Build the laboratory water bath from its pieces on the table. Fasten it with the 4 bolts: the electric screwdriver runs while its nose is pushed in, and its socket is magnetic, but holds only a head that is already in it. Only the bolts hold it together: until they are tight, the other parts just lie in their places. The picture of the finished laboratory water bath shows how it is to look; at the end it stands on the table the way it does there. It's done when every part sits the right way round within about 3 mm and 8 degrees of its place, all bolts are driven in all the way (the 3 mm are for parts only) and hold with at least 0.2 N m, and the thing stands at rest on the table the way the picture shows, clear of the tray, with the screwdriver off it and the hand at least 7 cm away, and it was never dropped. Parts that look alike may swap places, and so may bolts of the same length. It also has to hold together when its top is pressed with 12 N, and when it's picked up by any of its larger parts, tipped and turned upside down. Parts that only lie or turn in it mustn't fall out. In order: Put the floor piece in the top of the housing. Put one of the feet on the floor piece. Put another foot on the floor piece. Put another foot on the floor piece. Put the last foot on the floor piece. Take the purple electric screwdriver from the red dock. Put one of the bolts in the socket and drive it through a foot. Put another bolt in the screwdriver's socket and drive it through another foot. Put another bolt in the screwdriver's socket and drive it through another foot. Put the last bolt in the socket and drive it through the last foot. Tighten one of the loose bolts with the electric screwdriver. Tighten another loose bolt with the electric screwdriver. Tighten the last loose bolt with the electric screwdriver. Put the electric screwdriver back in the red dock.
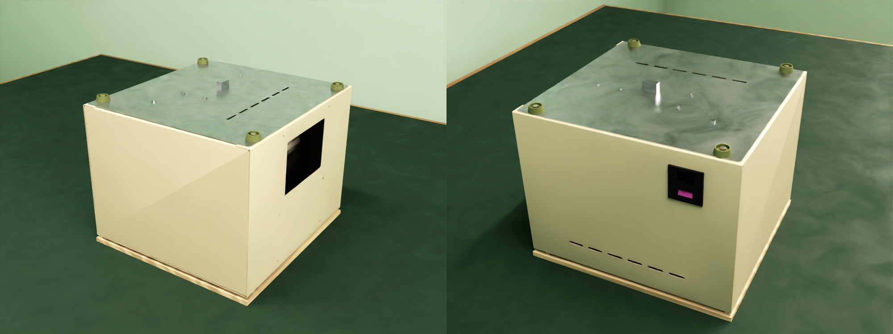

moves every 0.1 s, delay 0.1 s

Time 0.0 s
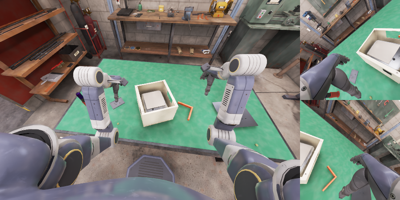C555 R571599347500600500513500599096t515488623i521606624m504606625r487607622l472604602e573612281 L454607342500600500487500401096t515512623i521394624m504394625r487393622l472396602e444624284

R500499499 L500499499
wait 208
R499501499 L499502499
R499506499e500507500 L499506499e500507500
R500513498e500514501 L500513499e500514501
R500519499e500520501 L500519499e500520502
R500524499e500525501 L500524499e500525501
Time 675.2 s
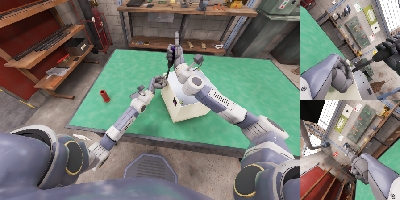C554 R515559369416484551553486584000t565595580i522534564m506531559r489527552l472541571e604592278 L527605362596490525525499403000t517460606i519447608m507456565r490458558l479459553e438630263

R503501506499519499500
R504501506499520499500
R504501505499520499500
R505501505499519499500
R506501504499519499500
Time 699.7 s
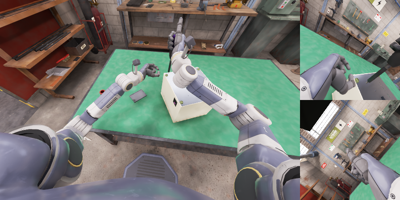C554 R517548375429489570571486569000t565595580i522535563m506531558r489528552l472541570e596587288 L515597372593535514515500401006t518468607i518438608m506456574r490460566l479461560e416610291

R495498499500487499500e527434499 L494493512498503514500
R496501500499486499500e517463494 L493494513498504516500
R495506500499485499500 L492497514498504516500
R496509499500487499500e504509493 L493500513499503515500
R497512498500490499500e503512495 L495503510499503512500
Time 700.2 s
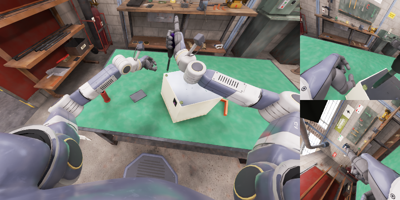C554 R513548374414488549550485585000t565595580i522535563m506531558r489528552l472541570e607568286 L511595380580559506508500400006t518468607i518438608m506456574r490460566l479461560e411590305

R499511499500493499500e501511496 L497501507499502508500
R500508499e500507497 L498500503500501504500
R500502498500499499500
hold
hold
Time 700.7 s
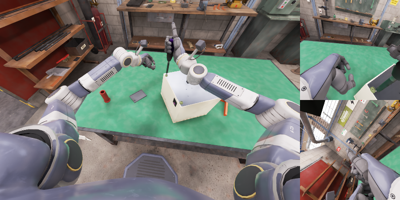C555 R512554373409489539540485590000t565595580i522535563m506531558r489528552l472541570e608574283 L509597383572570503505500400006t518468607i518438608m506456574r490460566l479461560e412583309

hold
hold
R500499499
hold
hold
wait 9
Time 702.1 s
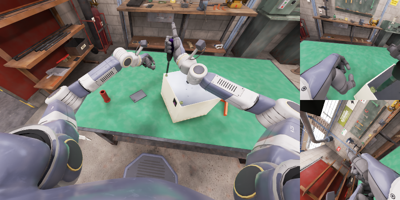C554 R512554374409489539540485590000t565595580i522535563m506531558r489528552l472541570e608573284 L509597383572569503505500400006t518468607i518438608m506456574r490460566l479461560e412584309

hold
hold
hold
hold
hold
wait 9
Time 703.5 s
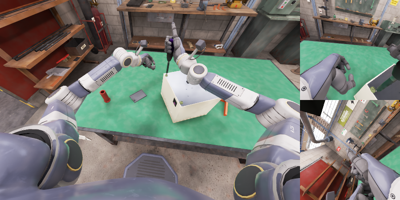C554 R512554374409489539540485590000t565595580i522535563m506531558r489528552l472541570e608573284 L509597383572569503505500400006t518468607i518438608m506456574r490460566l479461560e412584309

hold
hold
hold
hold
hold
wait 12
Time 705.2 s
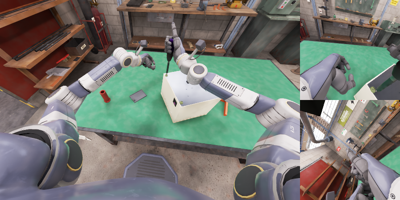C554 R512554374409489539540485590000t565595580i522535563m506531558r489528552l472541570e608573284 L509597383572569503505500400006t518468607i518438608m506456574r490460566l479461560e412584309

hold
hold
hold
hold
hold
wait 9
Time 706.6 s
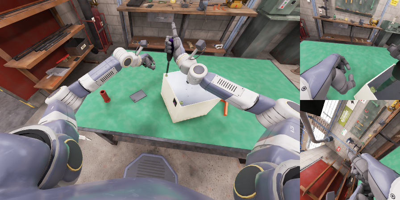C554 R512554374409489539540485590000t565595580i522535563m506531558r489528552l472541570e608573284 L509597383572569503505500400006t518468607i518438608m506456574r490460566l479461560e412584309

hold
hold
hold
hold
hold
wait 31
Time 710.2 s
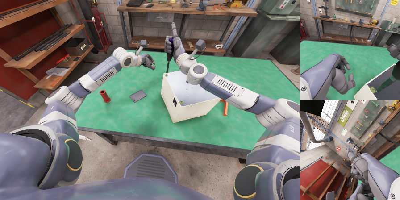C554 R512554374409489539540485590000t565595580i522535563m506531558r489528552l472541570e608573284 L509597383572569503505500400006t518468607i518438608m506456574r490460566l479461560e412584309

hold
hold
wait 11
R500500501
R501501503
R501503503
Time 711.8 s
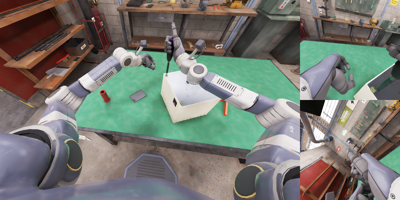C554 R512554374409489539540485590000t565595580i522535563m506531558r489528552l472541570e607574284 L509597383572569503505500400006t518468607i518438608m506456574r490460566l479461560e412584309

R501504503
R500503501
R500502499
R500501498
hold
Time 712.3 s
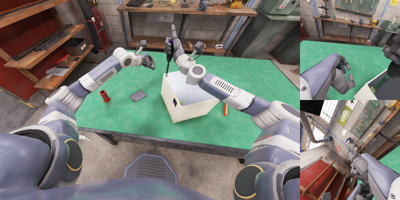C554 R512556376409489539540485590000t565595580i522535563m506531558r489528552l472541570e606577284 L509597383572569503505500400006t518468607i518438608m506456574r490460566l479461560e412584309

R500499499
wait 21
R499499498
hold
R500500498
hold
R500500498
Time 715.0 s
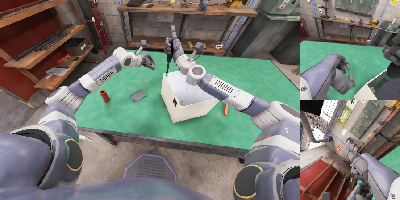C554 R512557375409489539540485590000t565595580i522535563m506531558r489528552l472541570e606577283 L509597383572569503505500400006t518468607i518438608m506456574r490460566l479461560e412584309

hold
R500500499
R500501499
R500501499
R500501499
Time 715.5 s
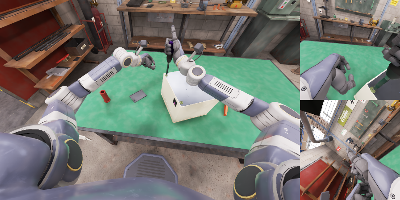C554 R512557375409489539540485590000t565595580i522535563m506531558r489528552l472541570e606578283 L509597383572569503505500400006t518468607i518438608m506456574r490460566l479461560e412584309

R500502499
hold
R500499499l500500498
hold
hold
hold
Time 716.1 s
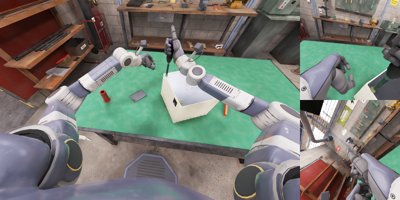C554 R512557375408489539540485590000t565595580i522535563m506531558r489528552l472541570e606578283 L509597383572569503505500400006t518468607i518438608m506456574r490460566l479461560e412584309

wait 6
R500501499
R501501499
R501502499
R500503499
R500503499
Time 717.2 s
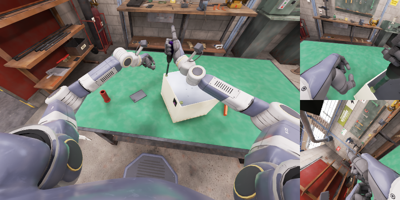C554 R512558376408489539540485590000t565595580i522535563m506531558r489528552l472541570e606578283 L509597383572569503505500400006t518468607i518438608m506456574r490460566l479461560e412584309

R500499499
hold
hold
R501499499
hold
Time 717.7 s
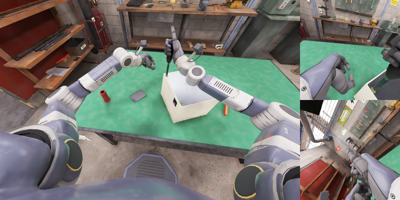C554 R512558376408489539540485590000t565595580i522535563m506531558r489528552l472541570e606578283 L509597383572569503505500400006t518468607i518438608m506456574r490460566l479461560e412584309

hold
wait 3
R500499499
R500500499
hold
R500500498
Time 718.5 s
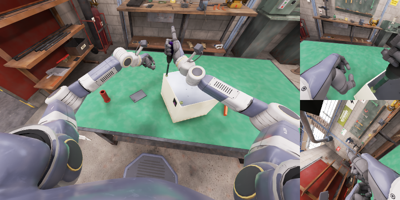C554 R512558376409489539540485590000t565595580i522535563m506531558r489528552l472541570e606579283 L509597383572569503505500400006t518468607i518438608m506456574r490460566l479461560e412584309

R500501498
hold
R499501499
hold
R499501499
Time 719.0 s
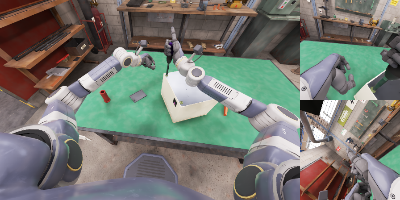C554 R512559376409489539540485590000t565595580i522535563m506531558r489528552l472541570e606580283 L509597383572569503505500400006t518468607i518438608m506456574r490460566l479461560e412584309

R500502499
R500499499
hold
hold
hold
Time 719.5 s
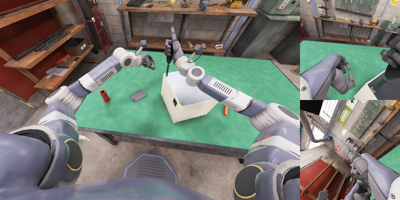C554 R512559376408489539540485590000t565595580i522535563m506531558r489528552l472541570e606579283 L509597383572569503505500400006t518468607i518438608m506456574r490460566l479461560e412584309

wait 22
R500498499
R500498500
R501498500
R501498500
R501498500
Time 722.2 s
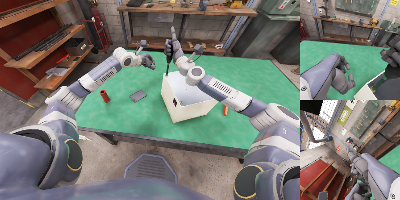C554 R512559376408489539540485590000t565595580i522535563m506531558r489528552l472541570e606579283 L509597383572569503505500400006t518468607i518438608m506456574r490460566l479461560e412584309

hold
R501499499
hold
R500499499501500499500
hold
R500499499
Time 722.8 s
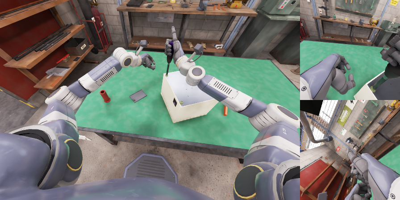C554 R513558376409489539540485590000t565595580i522535563m506531558r489528552l472541570e606580283 L509597383572569503505500400006t518468607i518438608m506456574r490460566l479461560e412584309

hold
hold
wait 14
R500499500
hold
hold
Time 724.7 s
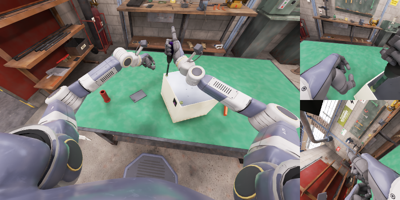C554 R513559377409489539540485590000t565595580i522535564m506531558r489528551l472541570e606580283 L509597383572569503505500400006t518468607i518438608m506456574r490460566l479461560e412584309

hold
hold
hold
hold
hold
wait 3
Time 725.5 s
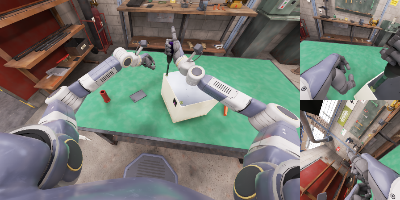C554 R513559377409489539540485590000t565595580i522535564m506531558r489528551l472541570e606580283 L509597383572569503505500400006t518468607i518438608m506456574r490460566l479461560e412584309

hold
hold
hold
hold
hold
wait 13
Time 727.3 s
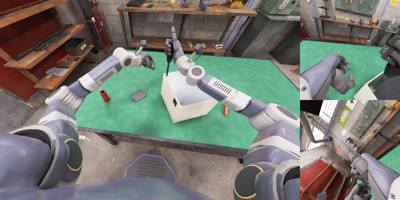C554 R513559377409489539540485590000t565595580i522535564m506531558r489528551l472541570e606580283 L509597383572569503505500400006t518468607i518438608m506456574r490460566l479461560e412584309

hold
hold
hold
hold
hold
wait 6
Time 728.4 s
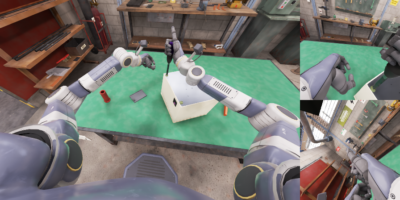C554 R513559377409489539540485590000t565595580i522535564m506531558r489528551l472541570e606580283 L509597383572569503505500400006t518468607i518438608m506456574r490460566l479461560e412584309

hold
R500499500
hold
hold
hold
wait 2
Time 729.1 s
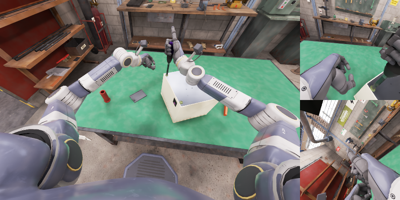C554 R513559377409489539540485590000t565595580i522535564m506531558r489528551l472541570e605580283 L509597383572569503505500400006t518468607i518438608m506456574r490460566l479461560e412584309

hold
hold
hold
hold
hold
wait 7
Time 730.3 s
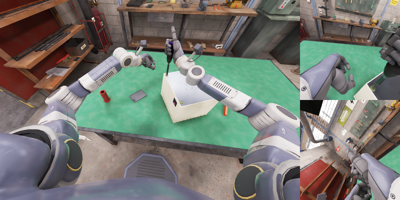C554 R513559377409489539540485590000t565595580i522535564m506531558r489528551l472541570e605580283 L509597383572569503505500400006t518468607i518438608m506456574r490460566l479461560e412584309

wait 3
R500499498
R499499496
R499500495
hold
R500501498
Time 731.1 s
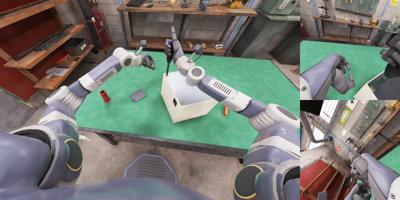C554 R512559376409489539540484590000t565595580i522535563m506531558r489528552l472541570e606580283 L509597383572569503505500400006t518468607i518438608m506456574r490460566l479461560e412584309

hold
R500499499
hold
hold
hold
hold
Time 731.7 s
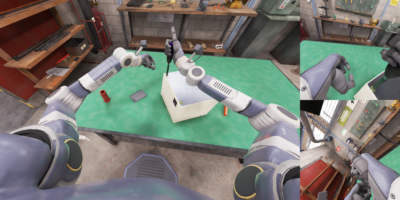C554 R512559376408489539540484590000t565595580i522535563m506531558r489528552l472541570e606580283 L509597383572569503505500400006t518468607i518438608m506456574r490460566l479461560e412584309

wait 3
R500499499
R499500500
hold
R499500500
hold
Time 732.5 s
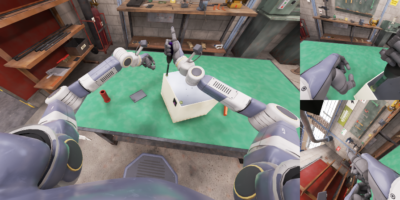C554 R512559376408490539540484590000t565595580i522535564m506531558r489528552l472541570e606580283 L509597383572569503505500400006t518468607i518438608m506456574r490460566l479461560e412584309

R499500498
R499499497
R500499496
R501499496
R502499497
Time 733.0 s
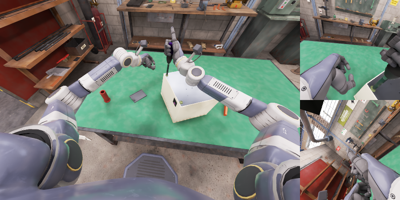C554 R512559376408490539540484590000t565595580i522535563m506531558r489528552l472541570e606579283 L509597383572569503505500400006t518468607i518438608m506456574r490460566l479461560e412584309

R502499499i500501498
R502500500
R502500501
R501500501
R500500501
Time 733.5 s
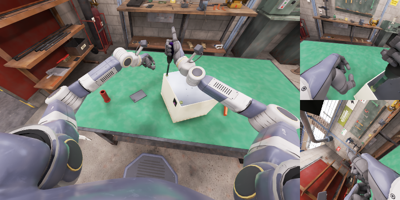C554 R513559376409489539540484590000t565595580i522535563m506531558r489528552l472541570e606580283 L509597383572569503505500400006t518468607i518438608m506456574r490460566l479461560e412584309

R500500501
R499500501
R498500500
R498500499
R498500498
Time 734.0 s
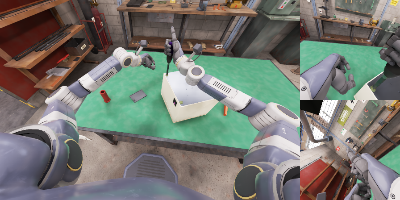C554 R512559377409490539540485590000t565595580i522535563m506531558r489528551l472541570e606579284 L509597383572569503505500400006t518468607i518438608m506456574r490460566l479461560e412584309

R498500497
R498500496
R499499496
R500499496
hold
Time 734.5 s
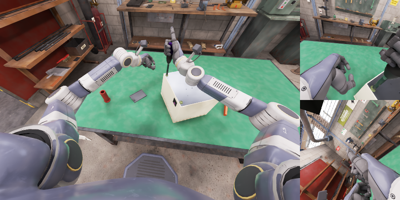C554 R512559376408490539540484590000t565595580i522535563m506531558r489528552l472541570e606579284 L509597383572569503505500400006t518468607i518438608m506456574r490460566l479461560e412584309

R501500497
R502500497
R502500498
R502500499
R503500500
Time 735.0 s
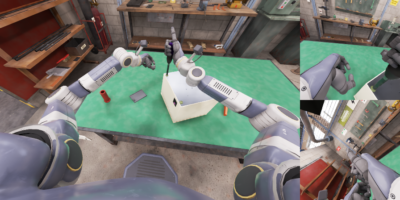C554 R512559376408490539540484590000t565595580i522535563m506531558r489528552l472541570e606580283 L509597383572569503505500400006t518468607i518438608m506456574r490460566l479461560e412584309

hold
R502500500
R501500501
R501500502
R500499501
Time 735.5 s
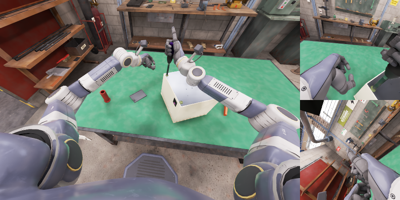C554 R513559376409489539540484590000t565595580i522535563m506531558r489528552l472541570e606580283 L509597383572569503505500400006t518468607i518438608m506456574r490460566l479461560e412584309

R500499501
R499499500
R498499499
hold
R500499498
